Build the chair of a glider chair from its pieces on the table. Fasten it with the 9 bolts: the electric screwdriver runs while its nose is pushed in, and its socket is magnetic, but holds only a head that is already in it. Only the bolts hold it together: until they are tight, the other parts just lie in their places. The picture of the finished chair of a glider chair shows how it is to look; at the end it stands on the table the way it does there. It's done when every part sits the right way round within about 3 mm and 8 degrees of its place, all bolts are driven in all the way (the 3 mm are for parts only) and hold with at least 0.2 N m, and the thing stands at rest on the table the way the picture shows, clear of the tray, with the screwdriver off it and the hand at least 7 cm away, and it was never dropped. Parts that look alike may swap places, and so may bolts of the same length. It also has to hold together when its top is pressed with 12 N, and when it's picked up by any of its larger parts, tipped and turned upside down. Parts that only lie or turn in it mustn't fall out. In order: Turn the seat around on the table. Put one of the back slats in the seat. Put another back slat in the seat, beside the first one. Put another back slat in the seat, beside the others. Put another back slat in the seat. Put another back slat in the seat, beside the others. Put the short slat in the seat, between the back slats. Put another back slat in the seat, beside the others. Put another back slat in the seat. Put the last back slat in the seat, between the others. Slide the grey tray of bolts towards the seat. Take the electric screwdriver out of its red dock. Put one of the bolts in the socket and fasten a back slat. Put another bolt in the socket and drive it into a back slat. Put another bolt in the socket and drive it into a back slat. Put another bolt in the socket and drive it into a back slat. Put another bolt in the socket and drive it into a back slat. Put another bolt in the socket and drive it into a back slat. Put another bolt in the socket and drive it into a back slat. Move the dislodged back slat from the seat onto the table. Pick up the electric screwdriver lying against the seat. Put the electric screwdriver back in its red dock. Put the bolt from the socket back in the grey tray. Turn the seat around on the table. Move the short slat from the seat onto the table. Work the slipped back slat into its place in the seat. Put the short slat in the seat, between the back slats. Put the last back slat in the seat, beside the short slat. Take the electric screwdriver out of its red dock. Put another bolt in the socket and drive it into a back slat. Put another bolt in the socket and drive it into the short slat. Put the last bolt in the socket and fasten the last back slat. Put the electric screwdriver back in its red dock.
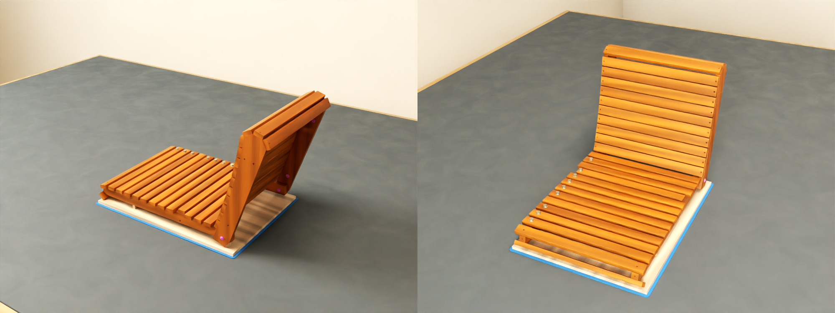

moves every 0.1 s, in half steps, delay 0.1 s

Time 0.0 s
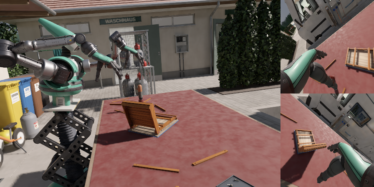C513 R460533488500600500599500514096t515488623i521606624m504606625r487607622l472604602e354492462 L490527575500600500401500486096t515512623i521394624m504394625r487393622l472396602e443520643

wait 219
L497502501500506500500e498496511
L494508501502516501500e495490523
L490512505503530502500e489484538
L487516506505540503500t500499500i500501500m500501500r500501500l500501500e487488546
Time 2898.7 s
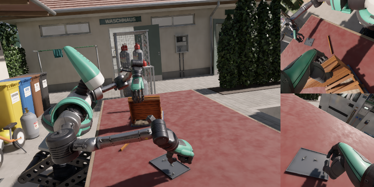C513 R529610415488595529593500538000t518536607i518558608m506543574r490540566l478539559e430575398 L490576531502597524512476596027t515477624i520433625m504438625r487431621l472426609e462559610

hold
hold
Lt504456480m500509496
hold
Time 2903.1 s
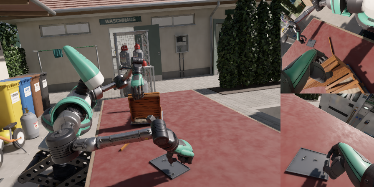C513 R529611415488595529593500538000t518536607i518558608m506543574r490540566l478539559e430574398 L490572534502598520513480597026t515477624i521433625m504438625r487432621l472426609e460559612

hold
Lm500506498
hold
hold
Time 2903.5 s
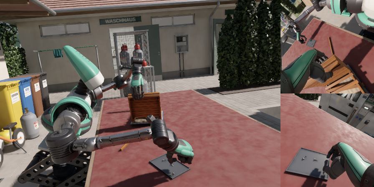C513 R529611415488595529593500538000t518536607i518558608m506543574r490540566l478539559e430574398 L490572534502598520513480597026t515477624i521433625m504438625r487432621l472426609e460559612

hold
hold
hold
hold
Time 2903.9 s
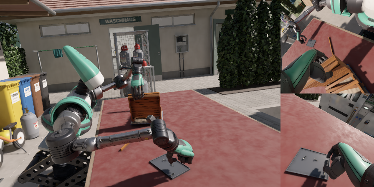C513 R529611415488595529593500538000t518536607i518558608m506543574r490540566l478539559e430574398 L490572534502598520513480597026t515477624i521433625m504438625r487432621l472426609e460559612

Li499521493
hold
hold
hold
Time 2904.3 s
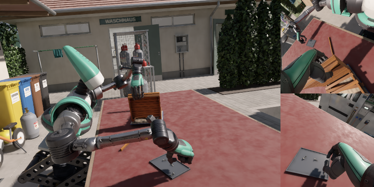C513 R529611415488595529593500538000t518536607i518558608m506543574r490540566l478539559e430574398 L490572534502598520513480597026t515477624i521433625m504438625r487432621l472426609e460559612

Ll502505500
L501498498497498501500t502457480
L503498495497494501500
L507498493496490502500l501505500
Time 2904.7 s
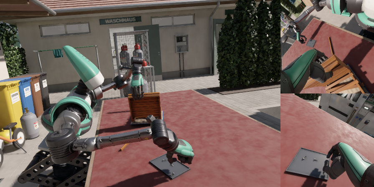C513 R529611415488595529593500538000t518536607i518558608m506543574r490540566l478539559e430574398 L490572534502598520513480597026t515477624i521433625m504438625r487432621l473426609e460559612

L509498489496486502500l501504500
L514498485497484501500t503457481
L518498483497480501500
L522498481497478501500
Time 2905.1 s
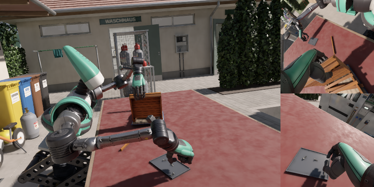C513 R529611415488595529593500538000t518536607i518558608m506543574r490540566l478539559e430574398 L492572532501598520505480598026t514477624i521434625m504438625r487431621l473424609e461558610

L525498480497474501500t505457481
L530498479497470501500t506457481
L533496479496466499500t507457481i500519494l500506500
L538496479496462499500m500506498r500506498e500486488
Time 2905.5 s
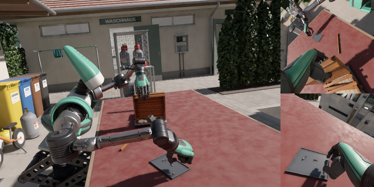C513 R529611415488595529593500538000t518536607i518558608m506543574r490540566l478539559e430574398 L497572528497598520489479597026t511477624i521435624m504438625r487431621l473422609e462556607

L542496480496460499500t509457481
L545496482496458499500i498517495l499508500
L546496485496456499500t510457480i498521493m500510497l499508500
L546496487497456498500t511458481i498520494
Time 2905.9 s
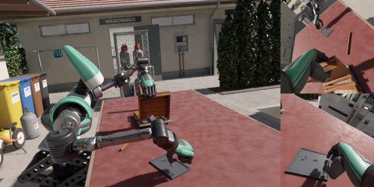C513 R529610415488595529593500538000t518536607i518558608m506544574r490540566l478539559e430574398 L505572524492598519466480592018t510472623i522437624m504440625r487433620l473421609e463553603

L544496491497456498500t512458480m501508498l499509500
L543496492497456498500t514457479m501506498l498510500e499484487
L543498497497456498500t515456479i498517494r500503500
L543498500498456496500t511455479i497523491m500511495l500506501
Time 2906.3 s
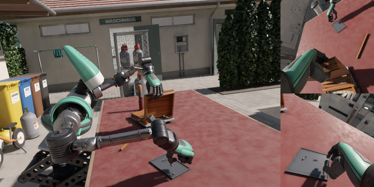C513 R529610415488595529593500538000t518536607i518558608m506544574r490540566l478539559e430574398 L514571522487598516442479579017t509473623i522439625m505443625r487434620l473421608e463551598

L543494504498454496500i497523490
Ri500500499 L540496505495454492500r501504499
L537498510495456492500i499520492l499505501
L536498511495458492500t512456478i494514494m500503499
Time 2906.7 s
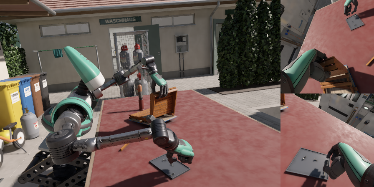C513 R529610415488595529593500538000t518536607i518558608m506544574r490540566l478540559e430575398 L522572523482598513422478559009t509472623i526446623m504449622r488435620l474419609e464548594

L532498514494460494500i493512495r500502500l497506501
L529498514494460494500t516455478l497506501e495490504
L526498515496462495500t518455478
L522496514497464493500t519455478r500504499
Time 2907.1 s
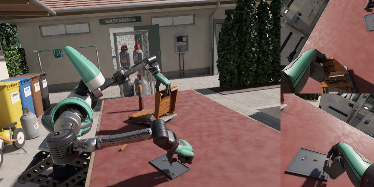C513 R529611415488595529593500538000t518536607i518558608m506544574r490540566l478540559e430575398 L529572525480598508410478537009t504472623i521446623m504449622r488435621l473417609e464547591

L517502514497466493500t515456478i498519491m501508496l500507501
L519500515495466492500i499519492m501506498
L516498515495470492500m500507497r500503500
L512496515497472493500t512457477i498515493m500503499l498506501
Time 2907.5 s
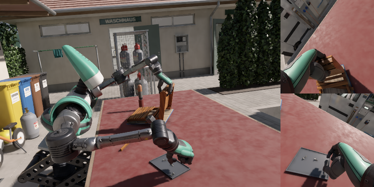C513 R529611415488595529593500538000t518536607i518558608m506544574r490540566l478539559e430574398 L533572528479598504404478517004t508469623i522448622m505452621r488438620l474417608e463545590

L510496514497476493500t514456477i500512495m500503498
L510496514497476493500i501508497m500502499r500503500
L508498513497478493500i502507498
L506498509497480493500t516457477i502508497l499507501
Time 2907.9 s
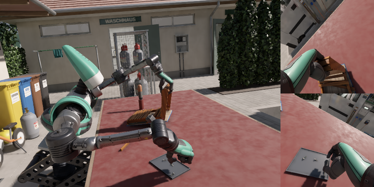C513 R529610415488595529593500538000t518536607i518558608m506544574r490540566l478540559e430574398 L535572531479598501402479502000t505468623i518452620m505454620r488440620l473416608e463545589

L505498508497482493500r500503499
L505498508500484493500l498507501
L503498507500486493500l497507501e495492508
L502498504500490493500
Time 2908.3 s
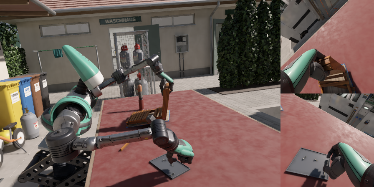C513 R529610415488595529593500538000t518536607i518558608m506544574r490540566l478540559e430574398 L536572533479598499403479491000t507468623i520452621m504454621r488441620l474417608e463544589

Li499508497
L500496500499494494500t515457477
Li500508497
Li500509496l497507501
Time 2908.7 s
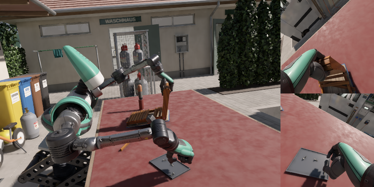C513 R529610415488595529593500538000t518536607i518558608m506544574r490540566l478540559e430574398 L536572534479598498403479490001t507468623i519451622m504454621r488441620l473417608e463544589

hold
Ll496507501
hold
Lt516456476
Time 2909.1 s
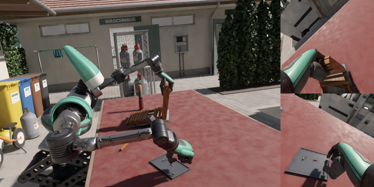C513 R529610415488595529593500538000t518536607i518558608m506544574r490540566l478540559e430574398 L536572534479598498403479490000t507468623i519451621m504454621r488441620l473418608e463544589

Li501508497l497507501
hold
hold
Li500508497
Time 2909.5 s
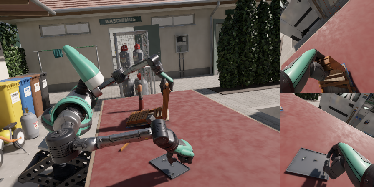C513 R529610415488595529593500538000t518536607i518558608m506544574r490540566l478540559e430574398 L536572534479598498403479490001t508468623i520451621m504454621r488441620l473418608e463544589

hold
Ll496507501
Li500508497
hold
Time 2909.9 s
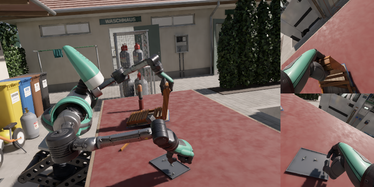C513 R529610415488595529593500538000t518536607i518558608m506544574r490540566l478540559e430574398 L536572534479598498403479490001t508468623i520451622m504454621r488441620l473418608e463544589

hold
Li499508497
hold
hold
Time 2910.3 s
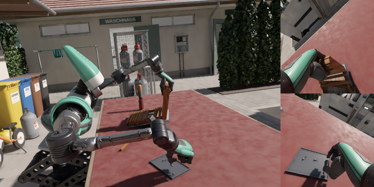C513 R529610415488595529593500538000t518536607i518558608m506544574r490540566l478540559e430574398 L536572534479598498403479490001t508468623i521450622m504454621r488441620l473418608e463544589

hold
hold
hold
Ll496507501
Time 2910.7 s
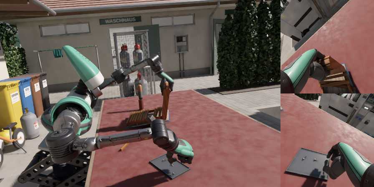C513 R529610415488595529593500538000t518536607i518558608m506544574r490540566l478540559e430574398 L536572534479598498403479490001t508468623i520450622m504454621r488441620l472418608e463544589

hold
hold
hold
hold
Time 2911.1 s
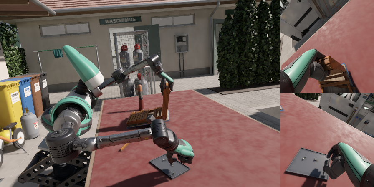C513 R529610415488595529593500538000t518536607i518558608m506544574r490540566l478540559e430574398 L536572534479598498403479490001t508468623i520450622m504454621r488441620l472418608e463544589

hold
hold
hold
hold
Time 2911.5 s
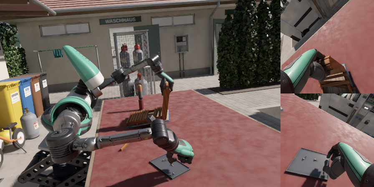C513 R529610415488595529593500538000t518536607i518558608m506544574r490540566l478540559e430574398 L536572534479598498403479490001t508468623i520450622m504454621r488441620l472418608e463544589

L502496497
L509488504497498498500m501503498
L517478511494500506500
L521486516493498507500
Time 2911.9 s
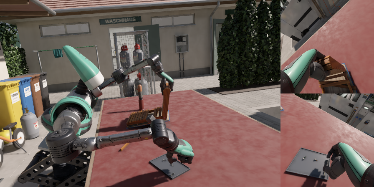C513 R529610415488595529593500538000t518536607i518558608m506544574r490540566l478540559e430574398 L536571534478597498403478490001t509467623i520449623m504453621r488442620l472420609e463544588

L519504515494498506500i500511495m500506496r500502500l499504500
L517520511493498503500t510460477m500508496l500504500
L515522510492498505500t509460477i499510496m500508495l501504500
L512520510495498504500t508460477i499508498r500502500l502503500
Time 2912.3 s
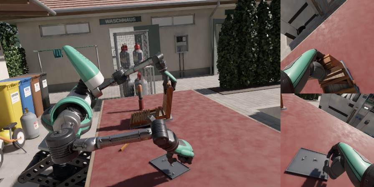C513 R529611415488595529593500538000t518536607i518558608m506544574r490540566l478540559e430574398 L540571537471595493405470491000t514465623i522449622m506451621r488443620l470425609e464545584

L511520509495498504500t507460477m497509495l502503500
L508514505i499510496l502502500
L505510503497500498500t506460477i498512495r500502500
L503504502l501501500
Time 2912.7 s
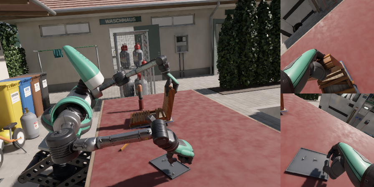C513 R529611415488595529593500538000t518536607i518558608m506544574r490540566l478540559e430574398 L542575538466594490407465492000t514465623i522447623m508452621r488444620l472427609e465548582

Li499510496r500502499
L500500500t506460477r500503499l501500500
Lt505460477
Li499509497r500501500l501500500
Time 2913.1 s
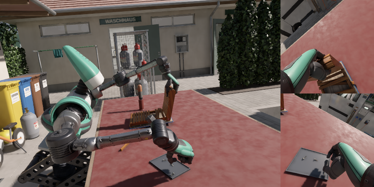C513 R529611415488595529593500538000t518536607i518558608m506544574r490540566l478540559e430574398 L542575539466593490407465492000t513465623i521448622m507452621r488445620l472428609e466548582

Lm498509495r501502500l501500500
Ll502500500
Lt505460477i499511496m499508495
Lm502507496l501499500
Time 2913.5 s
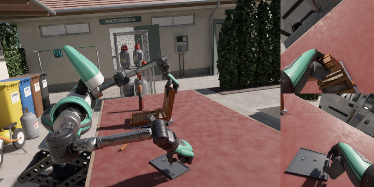C513 R529611415488595529593500538000t518536607i518558608m506544574r490540566l478540559e430574398 L543575539466593489407465492001t512465623i522448623m503451622r488445620l473427609e466548582

Lt505460478
Li498510497m502508496r500503499l500499500
L500498500501500496500m500508495
Lt504461478i498511496
